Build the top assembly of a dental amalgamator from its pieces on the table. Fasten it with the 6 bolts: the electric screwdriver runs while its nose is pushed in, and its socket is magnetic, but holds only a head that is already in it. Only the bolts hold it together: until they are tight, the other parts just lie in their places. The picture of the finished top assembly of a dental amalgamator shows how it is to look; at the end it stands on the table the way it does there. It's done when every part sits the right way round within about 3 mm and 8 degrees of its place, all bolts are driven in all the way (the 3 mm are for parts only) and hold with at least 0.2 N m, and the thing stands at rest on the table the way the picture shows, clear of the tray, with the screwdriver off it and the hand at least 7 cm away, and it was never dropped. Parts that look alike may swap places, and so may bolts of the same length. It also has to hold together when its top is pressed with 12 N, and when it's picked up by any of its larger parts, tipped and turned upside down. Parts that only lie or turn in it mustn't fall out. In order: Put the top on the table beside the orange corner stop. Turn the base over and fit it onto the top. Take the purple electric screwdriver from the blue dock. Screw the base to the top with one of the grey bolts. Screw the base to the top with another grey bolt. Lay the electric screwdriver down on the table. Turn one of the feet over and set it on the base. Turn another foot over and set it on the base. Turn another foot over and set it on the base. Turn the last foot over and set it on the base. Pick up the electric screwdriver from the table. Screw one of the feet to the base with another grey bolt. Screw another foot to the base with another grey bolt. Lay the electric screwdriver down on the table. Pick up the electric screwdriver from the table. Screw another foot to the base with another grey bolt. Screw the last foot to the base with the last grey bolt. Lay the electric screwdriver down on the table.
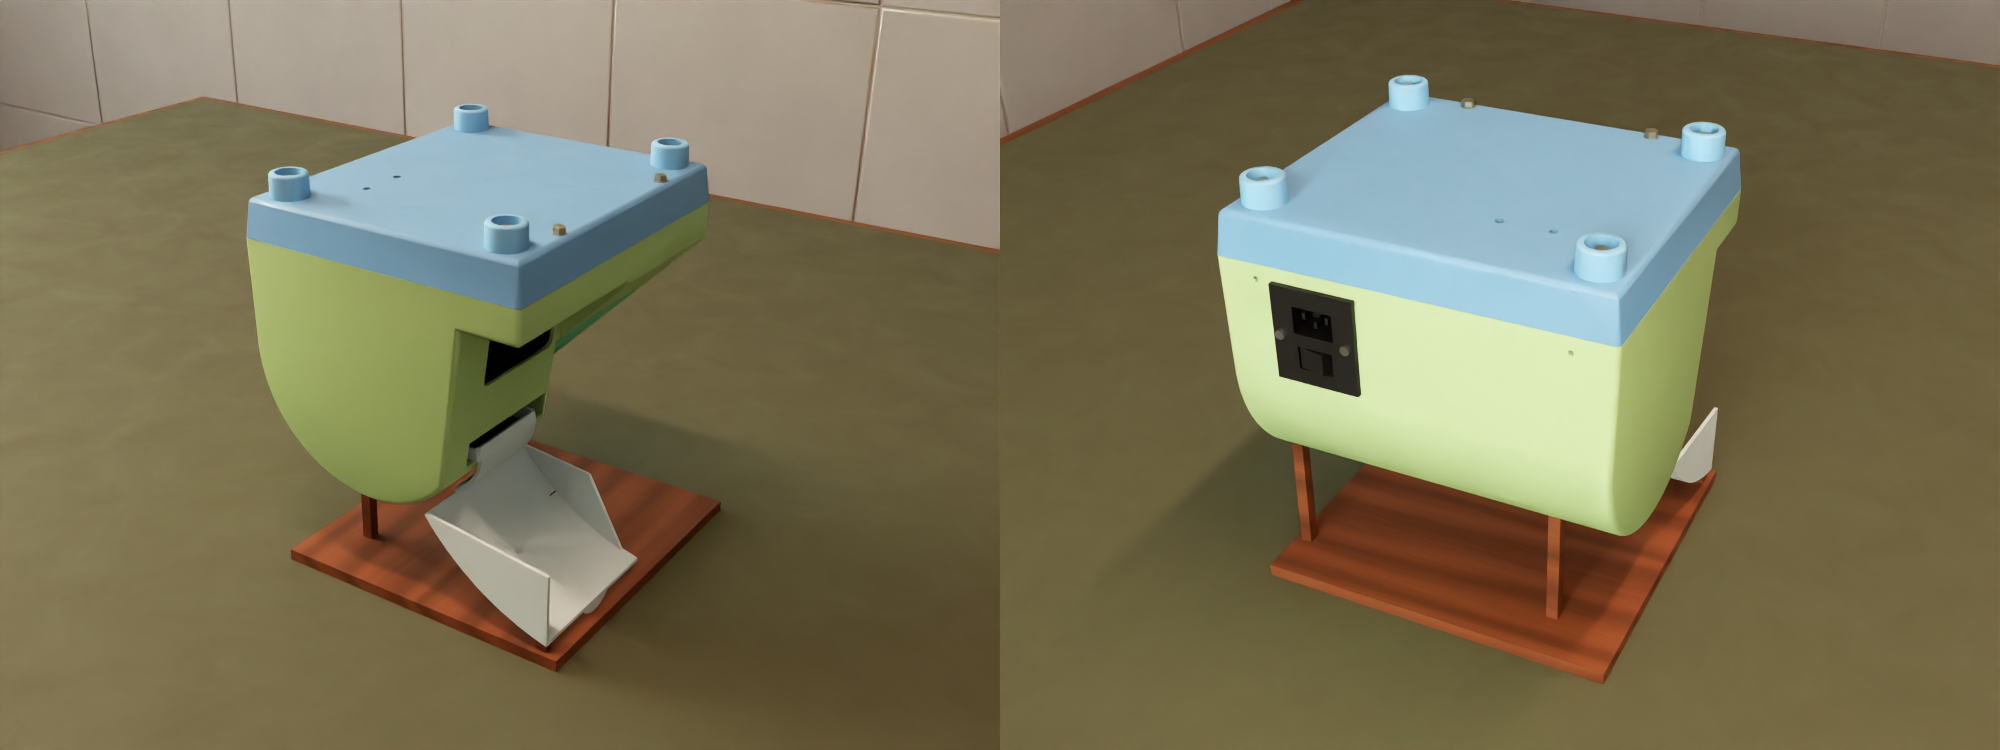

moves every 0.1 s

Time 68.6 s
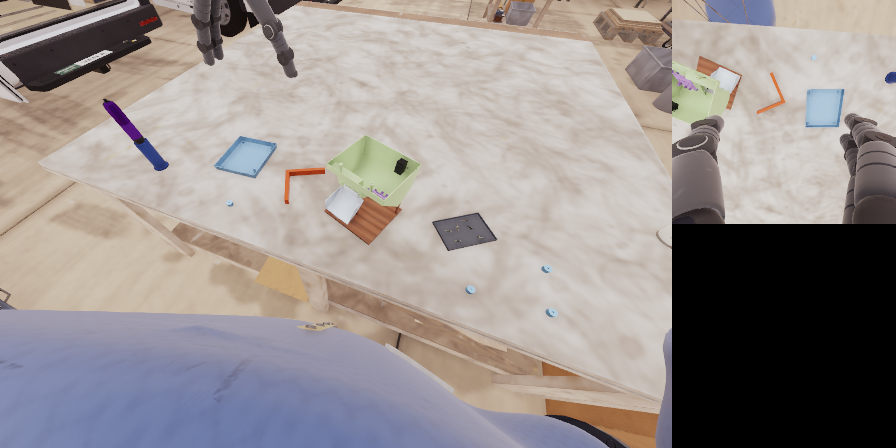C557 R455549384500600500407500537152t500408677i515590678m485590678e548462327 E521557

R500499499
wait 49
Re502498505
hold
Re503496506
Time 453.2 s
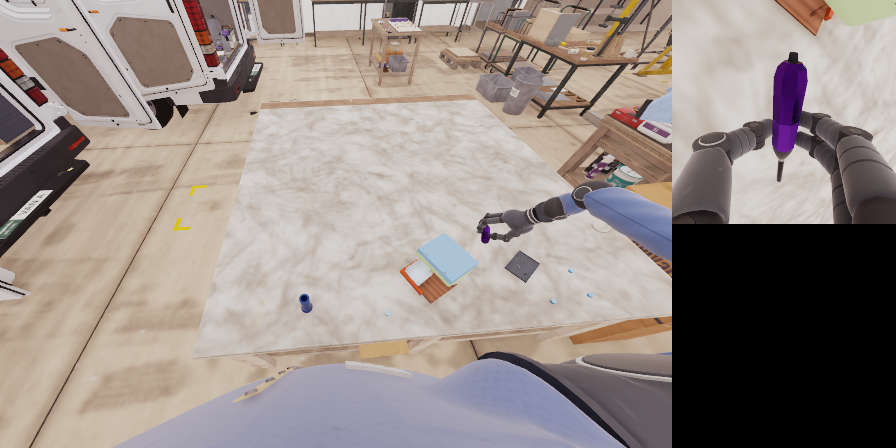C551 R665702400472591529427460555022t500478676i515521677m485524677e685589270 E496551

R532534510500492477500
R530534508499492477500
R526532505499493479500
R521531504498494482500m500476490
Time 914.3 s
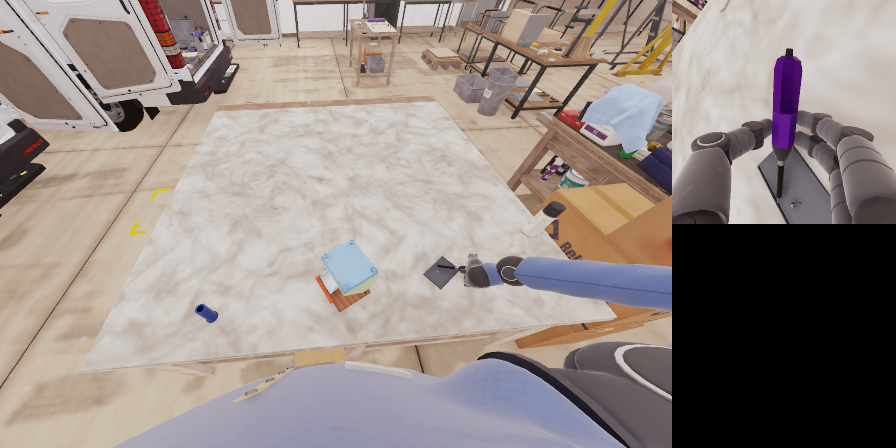C551 R644724366541578548491555417024t500476676i515522678m485522678e686580275 E496551

R503497508501490500500
R503497508501490500500
R503497508500490500500
R501498508500490500500
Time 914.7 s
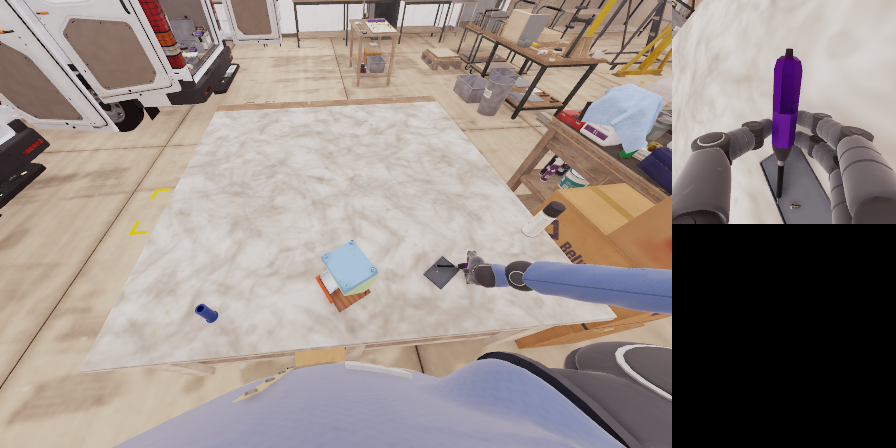C551 R645724370534578553503555417024t500476676i515522678m485522678e687578273 E496551

R501497508501490500500
R500497508501490500500
R500497509500491500500
R500497509500491500500
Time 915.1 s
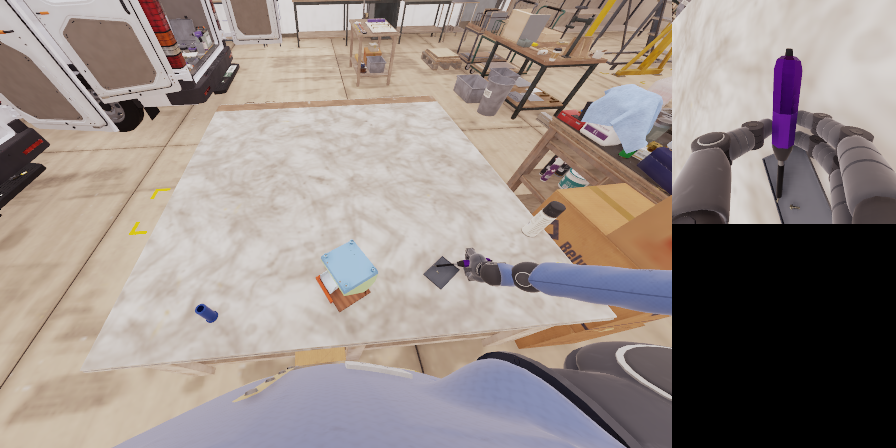C551 R645724374526578557515556418024t500476676i515522678m485522678e688576272 E496551

R500498509500490500500
R499498509501490500500
R498497509501491500500
R497497508500491500500
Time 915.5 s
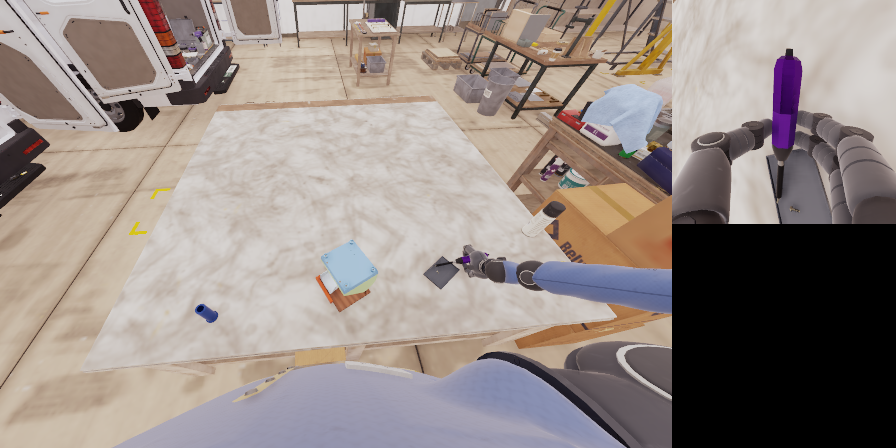C551 R645724379517577561526556421024t500476676i515522678m485522678e688576271 E496551

R497497508500490500500
R496497508500490500500
R496497508501491500500
R495497508501491500500
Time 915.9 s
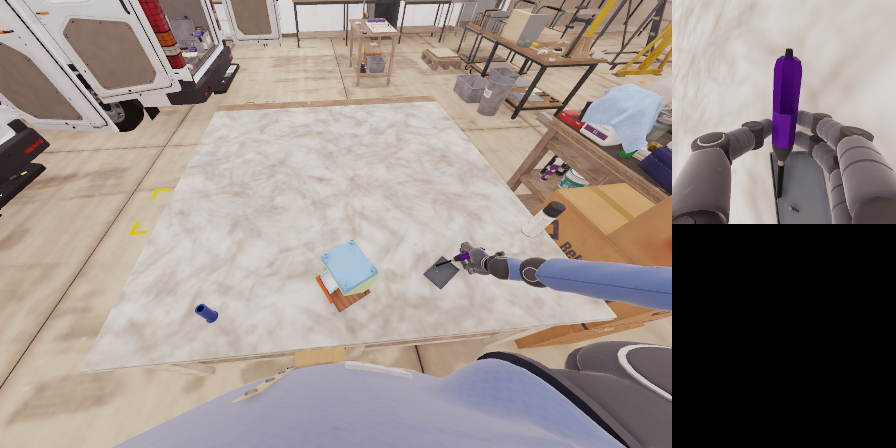C551 R644724383509578563537556426024t500476676i515522678m485522678e688575271 E496551

R495497508500490500500
R494497508500490500500
R494498507500491500500
R493498507500491500500
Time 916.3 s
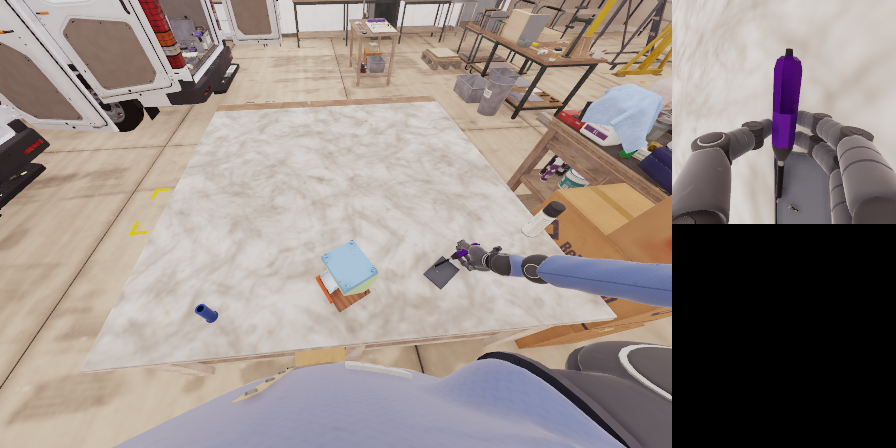C551 R641724386500578563547556432024t500476676i515522678m485522678e688575272 E496551

R493498507501491500500e498500507
R493498505501492500500
R493497503500493500500
R491498499500495500500
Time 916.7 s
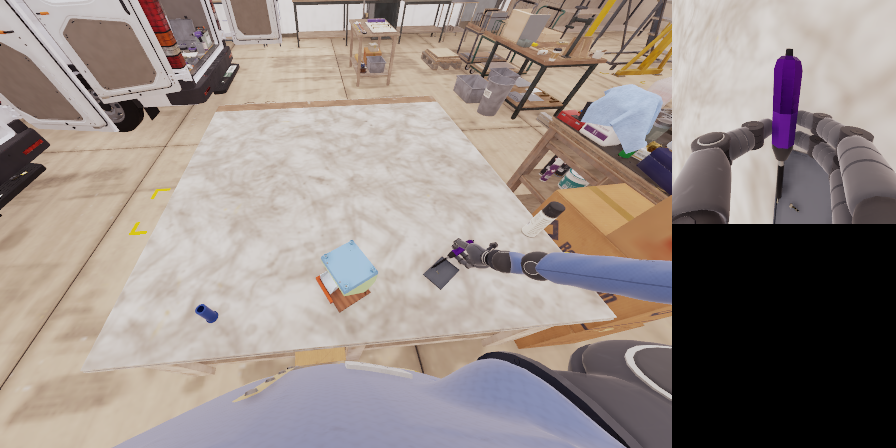C551 R638725389492577563555556438024t500476676i515522678m485522678e688575273 E496551

R491497496
R491497493500499500500
R491497492
R491497492
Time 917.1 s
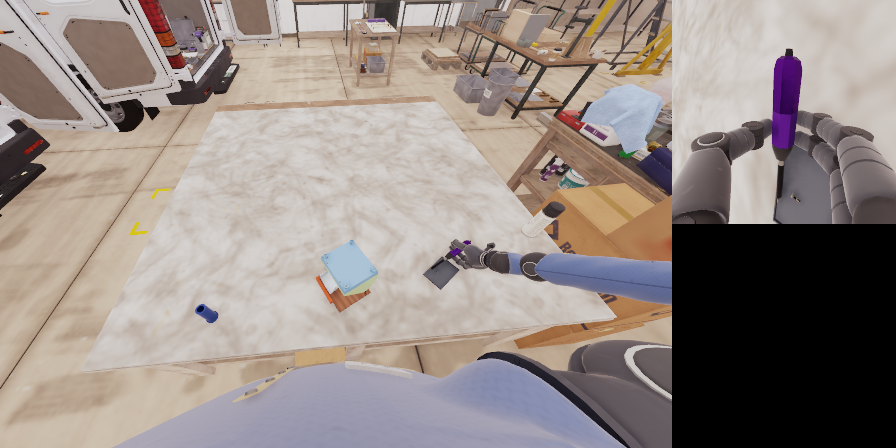C551 R635724387490577562556556439024t500476676i515522678m485522678e688575273 E496551

R491497492501500500500
R492498492
R492498492
R492498493
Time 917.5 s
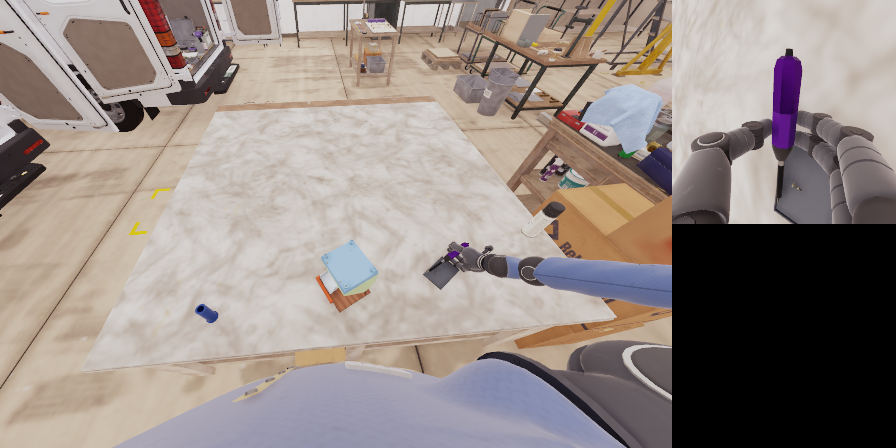C551 R631724384490577563556556440024t500476676i515522678m485522678e688576272 E496551

R493497495t500527489
R495497496
R497498497
R498498498502499501500t500527488
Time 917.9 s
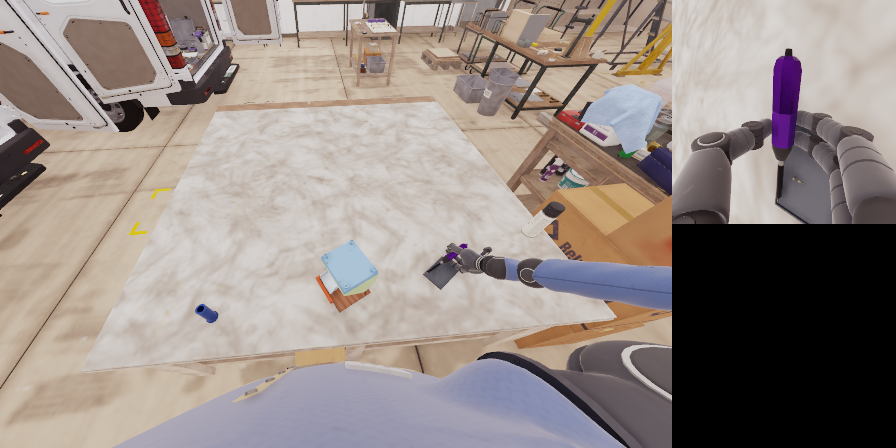C551 R630724383490577563556556440024t500476676i515522677m485522678e688576272 E496551

R498498498504498502500
R499499497504498502500
R499498498503499502500
R498497499499501499500
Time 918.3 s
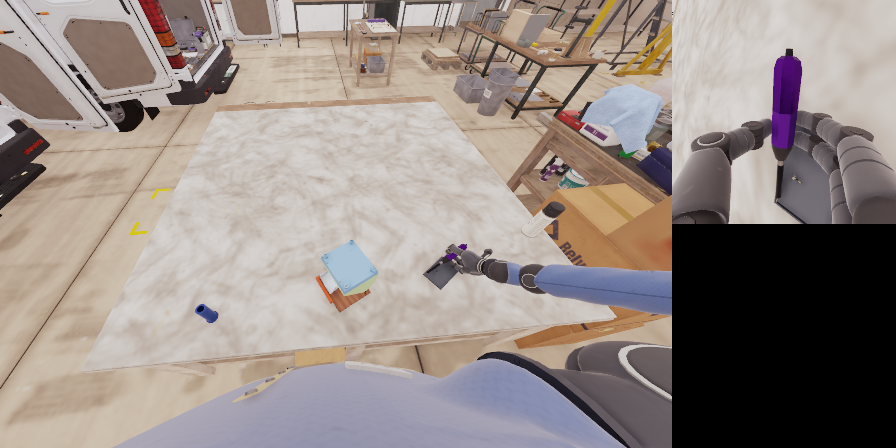C551 R629725383487574566556561444024t500476676i515522677m485522678e688576272 E496551

R497497500493503496500
R497496501490504494500
R499496501491504494500
R502495502494503496500
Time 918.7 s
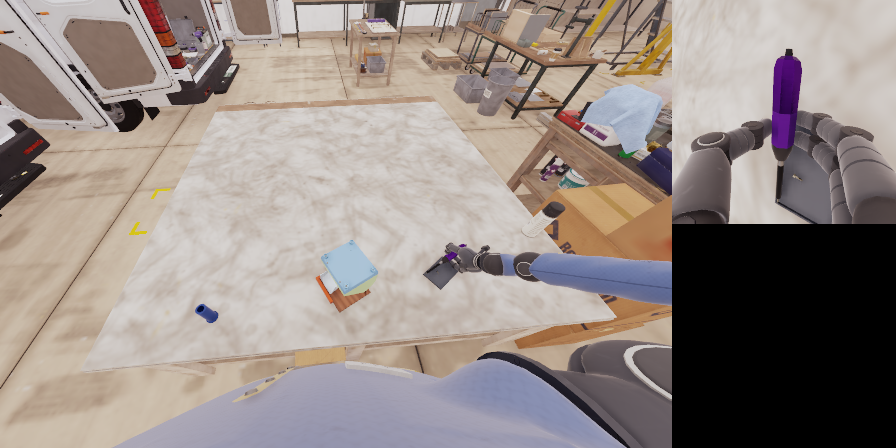C551 R629724383494581558557550435024t500476676i515522677m485522678e687576274 E496551

R505494503
R506494503i500476490
R506494502
hold
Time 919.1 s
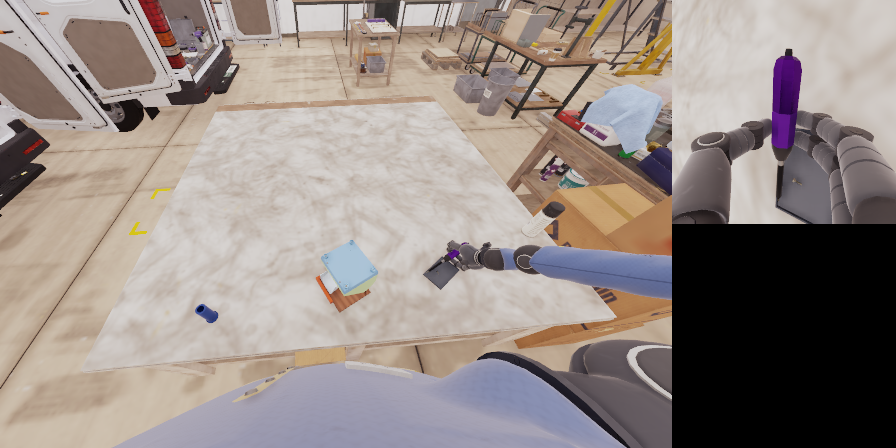C551 R631723384496583556556548433024t500476676i515522677m485522678e687575274 E496551

R501496500
hold
hold
hold
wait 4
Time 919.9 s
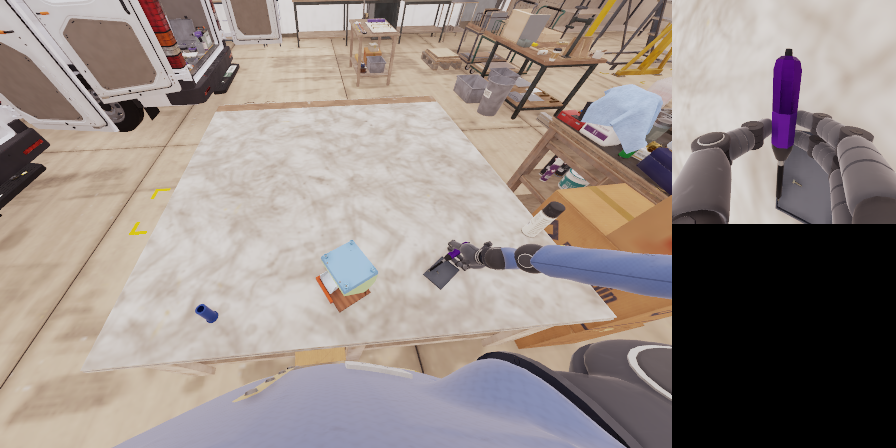C551 R632723385496583556556548433024t500476676i515522677m485522678e687575274 E496551

hold
hold
hold
hold
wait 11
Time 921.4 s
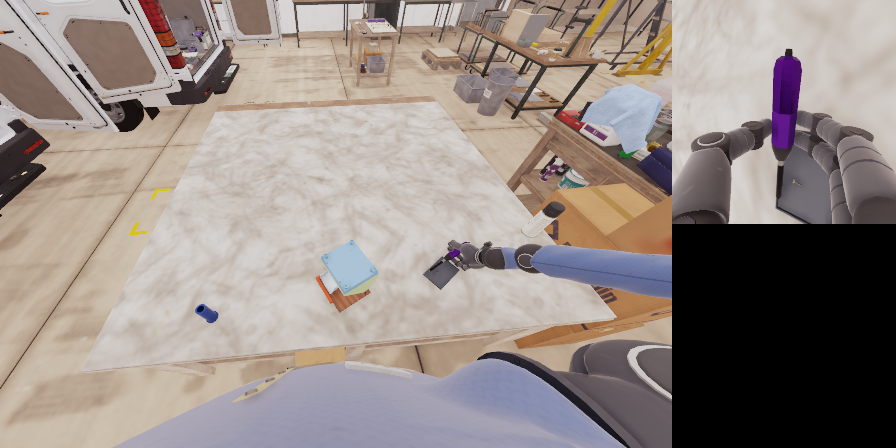C551 R632723385496583556556548433024t500476676i515522677m485522678e687575274 E496551

hold
hold
hold
hold
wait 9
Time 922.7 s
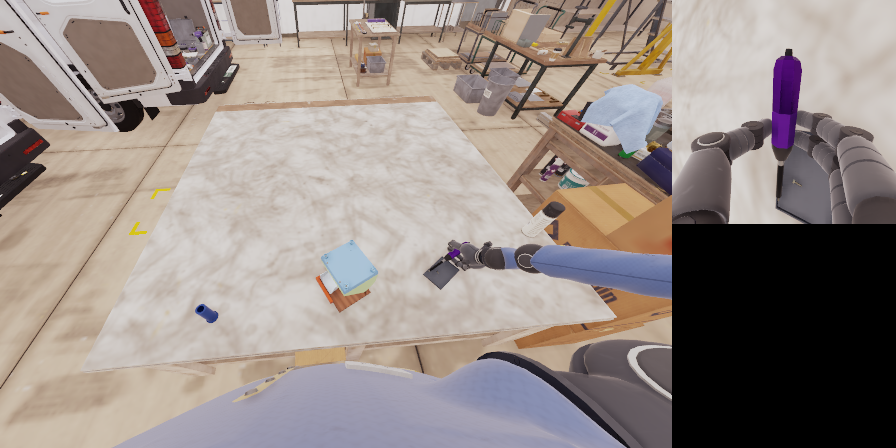C551 R632723385496583556556548433024t500476676i515522677m485522678e687575274 E496551

hold
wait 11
Rt500528488
hold
hold
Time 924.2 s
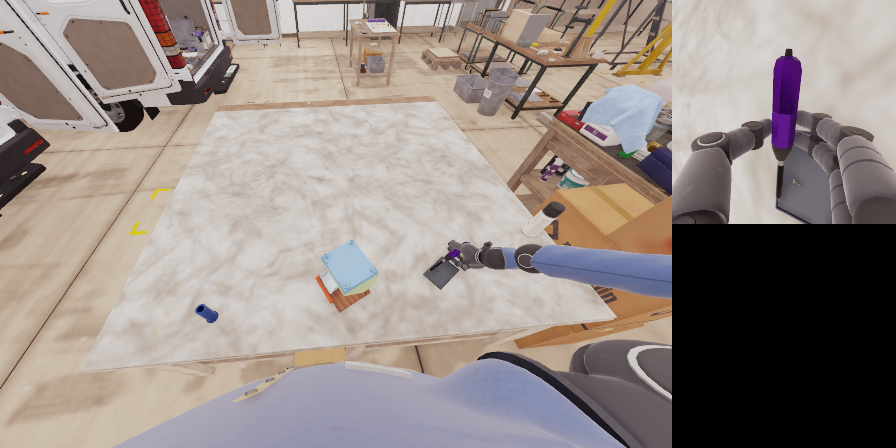C551 R632723385496583556556548433024t500476676i515522677m485522678e687575274 E496551

hold
hold
hold
hold
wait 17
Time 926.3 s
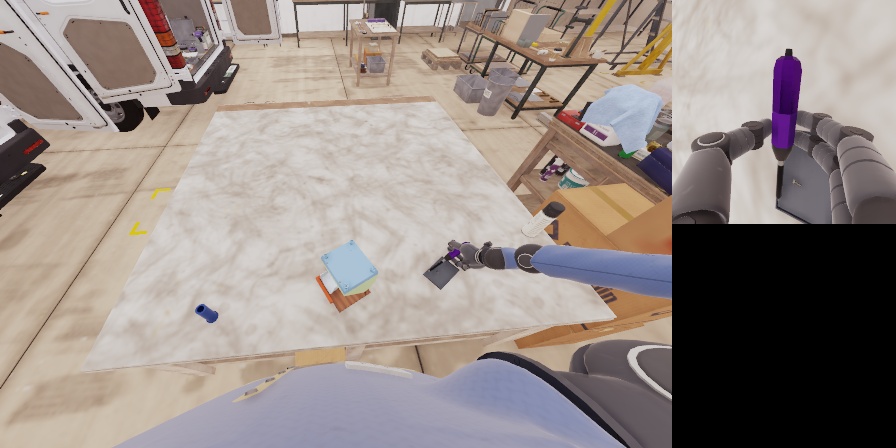C551 R632723385496583556556548433024t500476676i515522677m485522678e687575274 E496551

hold
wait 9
R499496499
R499493499
R497488498499501502500
